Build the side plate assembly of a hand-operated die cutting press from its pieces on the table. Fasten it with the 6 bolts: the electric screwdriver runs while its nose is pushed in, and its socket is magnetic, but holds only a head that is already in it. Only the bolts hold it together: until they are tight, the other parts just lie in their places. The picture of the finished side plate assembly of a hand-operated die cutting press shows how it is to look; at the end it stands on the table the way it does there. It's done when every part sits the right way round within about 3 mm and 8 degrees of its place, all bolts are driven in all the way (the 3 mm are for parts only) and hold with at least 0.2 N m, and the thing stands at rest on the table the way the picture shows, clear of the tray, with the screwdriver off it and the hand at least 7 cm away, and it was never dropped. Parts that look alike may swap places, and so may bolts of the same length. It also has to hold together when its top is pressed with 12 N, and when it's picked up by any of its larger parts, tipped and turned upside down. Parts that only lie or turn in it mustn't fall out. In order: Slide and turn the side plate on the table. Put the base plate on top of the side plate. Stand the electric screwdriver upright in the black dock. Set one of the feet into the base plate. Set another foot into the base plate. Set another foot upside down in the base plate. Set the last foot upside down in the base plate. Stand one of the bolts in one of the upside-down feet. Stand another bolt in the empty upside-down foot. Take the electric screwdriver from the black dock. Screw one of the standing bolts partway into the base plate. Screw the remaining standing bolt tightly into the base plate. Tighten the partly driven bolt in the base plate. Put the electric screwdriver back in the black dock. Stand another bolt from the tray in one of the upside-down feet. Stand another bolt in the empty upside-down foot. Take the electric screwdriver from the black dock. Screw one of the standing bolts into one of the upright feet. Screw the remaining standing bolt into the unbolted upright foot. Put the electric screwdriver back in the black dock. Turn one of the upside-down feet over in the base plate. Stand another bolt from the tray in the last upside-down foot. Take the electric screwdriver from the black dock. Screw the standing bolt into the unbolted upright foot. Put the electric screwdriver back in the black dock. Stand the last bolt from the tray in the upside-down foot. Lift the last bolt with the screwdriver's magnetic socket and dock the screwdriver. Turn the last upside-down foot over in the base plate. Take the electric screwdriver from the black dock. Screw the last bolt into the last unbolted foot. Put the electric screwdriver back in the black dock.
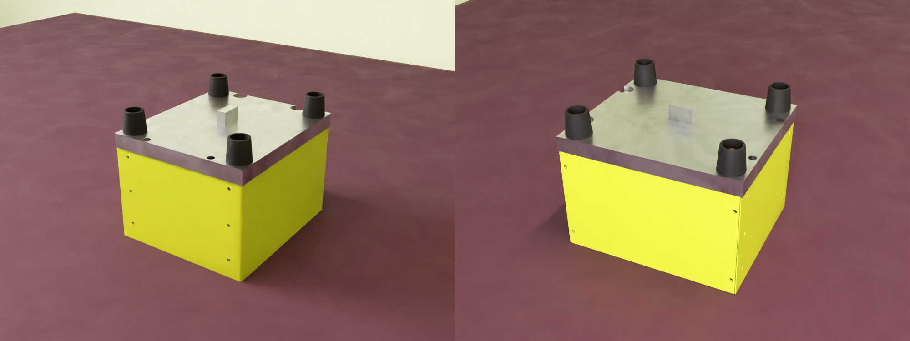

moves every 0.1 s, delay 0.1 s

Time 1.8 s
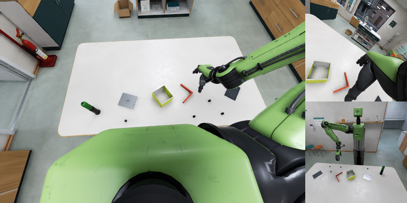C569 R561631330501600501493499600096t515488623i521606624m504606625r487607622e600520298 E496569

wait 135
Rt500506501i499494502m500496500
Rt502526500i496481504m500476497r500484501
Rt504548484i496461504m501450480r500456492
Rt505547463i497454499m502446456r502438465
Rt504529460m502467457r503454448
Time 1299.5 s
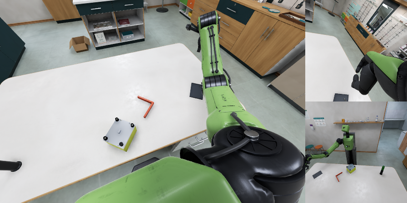C556 R574602413507600502557495582001t518535606i518559608m506543574r490541566e564588326 E478556

R473499505501494502500 B523499474
R468499505501493502500 B512499487
R467499506501493502500
R471499505501494502500
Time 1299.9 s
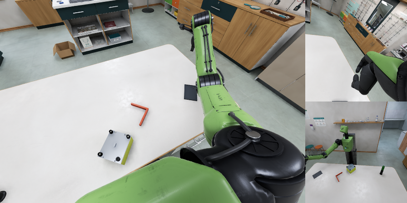C557 R563602416503600503550496587001t518535606i518559608m506543574r490541566e557589327 E478556

R480499503501496502500
R489500502500498501500
R495501502500499500500
R498500501
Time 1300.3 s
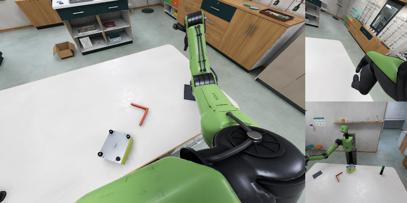C556 R554602418501600504544496590001t518535606i518559608m506543574r490541566e553589329 E478556

hold
R499499500500500500500
hold
hold
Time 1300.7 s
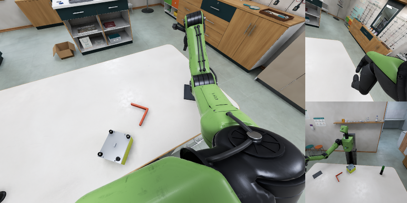C556 R553602418501600504543496590001t518535606i518559608m506543574r490541566e552589329 E478556

R501501500 B500500500
R503507499500501500500
R507516498501503500500
R513528497502504499500
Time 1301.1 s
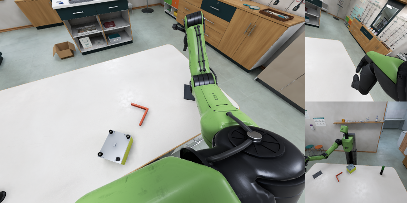C556 R554603418501600504544496590001t518535606i518559608m506543574r490541566e553589329 E478556

R518537495503506499500
R521543492503506499500
R523545490503506498500
R524546488504506498500
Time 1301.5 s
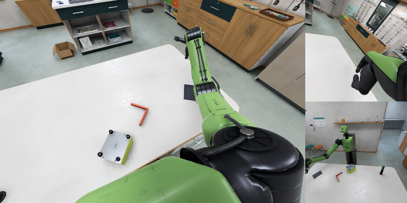C556 R561618416503600508551492586001t518535606i518559608m506543574r490541566e558598322 E478556

R524546485504506499500
R525545482504505499500
R525544480504504499500
R523542477504503499500
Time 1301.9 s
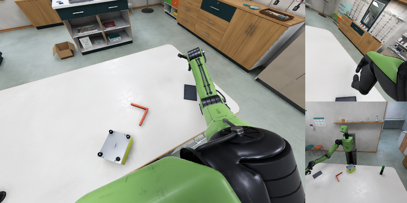C556 R572637410506599513557486581001t518535606i518559608m506543574r490541566e567607311 E478556

R521539475504503499500
R520537474504502500500
R518534475503501500500
R513525480502501500500
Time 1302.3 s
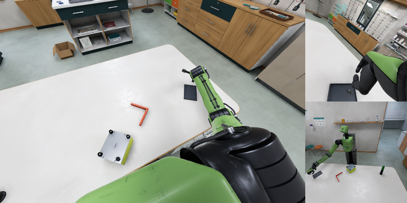C556 R581655400507598519561481577001t518535606i518559608m506543574r490541566e576614298 E478556

R508514487
R503507494
R501502498500500500500
hold
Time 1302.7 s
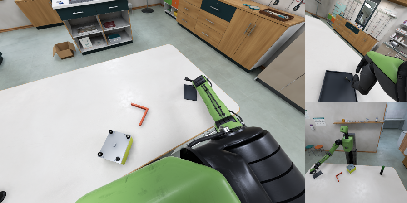C556 R585662394507598520561480577001t518535606i518559608m506543574r490541566e581615292 E478556

hold
hold
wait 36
R499503502499501501500
R498507504498502502500
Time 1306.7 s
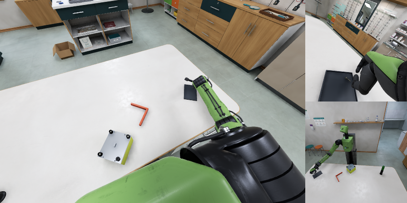C556 R585662394507598520561480577001t518535606i518559608m506543574r490541566e581615291 E478556

R495512505497504503500
R494514505496505504500
R495513504497504503500
R497510502498502502500
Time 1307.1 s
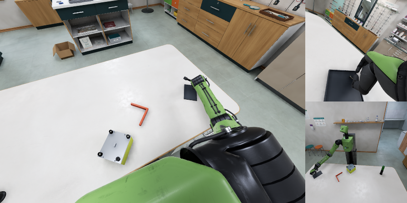C556 R584667396503599516566486574001t518535606i518559608m506543574r490541566e576616295 E478556

R499507500500500501500
R500504500
R500502500
hold
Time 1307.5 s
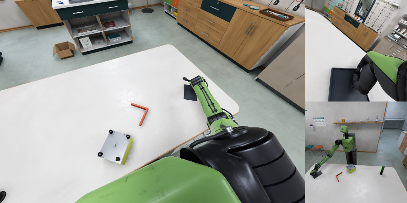C556 R583670396501599515567488573001t518535606i518559608m506543574r490541566e574616297 E478556

hold
hold
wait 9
R500502499
R500503498
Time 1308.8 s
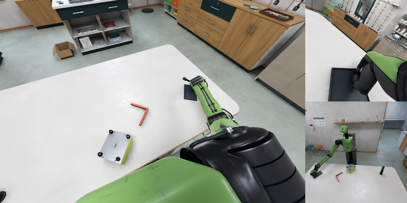C556 R583670396501599515567488573001t518535606i518559608m506543574r490541566e574616297 E478556

R499504498
R499503500500500500500
R500503500
R500502500
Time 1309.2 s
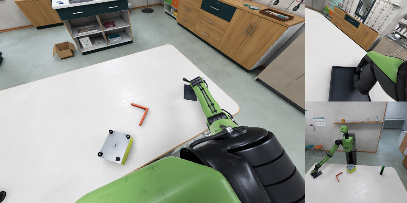C556 R583672396501599515567489574001t518535606i518559608m506543574r490541566e574617296 E478556

R500502500
hold
Rt500499501
hold
Ri500499500
Rt501502499i501497498m500500499r500500499
Rt501504498i501495497m500500497r500500497
Rt501506498i501494497m500500497
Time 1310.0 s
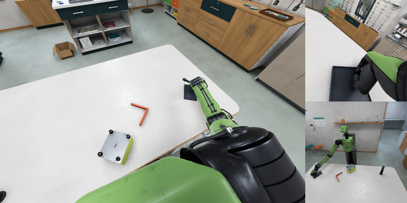C556 R583672396501599514567489574000t518537605i519557607m506543574r490541565e574617297 E478556

R501501500500500500500m500500497r500500497
Rm500500497r500500497
Rm500500497
R500500500i500497499m500500497r500500497
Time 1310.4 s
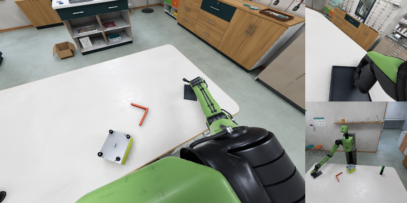C556 R583672396501599514567489574000t518540604i519554606m506543569r490541561e574617297 E478556

Rt500503499m500500497
Ri501496499m500500497r500501497
Rt500504499m500500497
Rt500503499i501497499m500501498
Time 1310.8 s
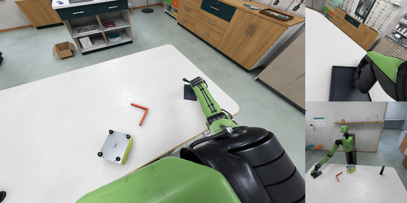C556 R583672396501599514567489574000t518540605i519554606m506543566r490541558e573617297 E478556

Rt500502499i500498499r500501500
Rm500501501r500501501
Rm500500502r500500502
hold
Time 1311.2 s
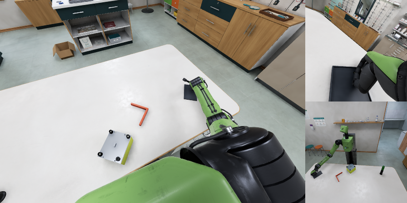C556 R583672396501599514567489574000t518540605i519554606m506544565r490542558e574617297 E478556

hold
R500500500
R500499499r500500499
R500497500500501500500t500501500i500499500
R500494500
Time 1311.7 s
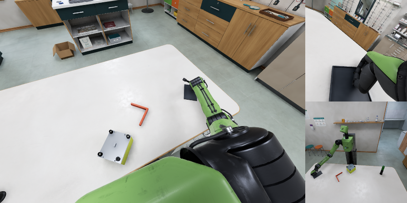C556 R583672396501599514567489574000t518540605i519554606m506544566r490542559e574617296 E478556

R500490500500501499500
R500487500499501499500m500500501r500500501
R500486500499501498500
R500486500m500500502r500500502
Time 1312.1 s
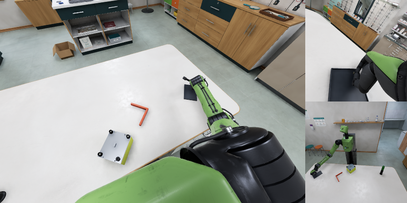C556 R583668396502599514568489573000t518540605i519554607m506544566r490542558e574616297 E478556

R500488500499501499500
R500491500
R500495500m500500501
R500498500500500500500r500499501
